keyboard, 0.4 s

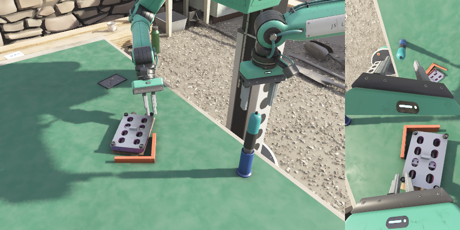R -78 708 978, 14 82 -55, -97 0 -25, 15. L 230 496 728, 1 100 1, -97 1 -25, 66. Base. Camera 1527, 0 59 80, 100 0 0

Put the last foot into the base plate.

R> f9 w1 x5
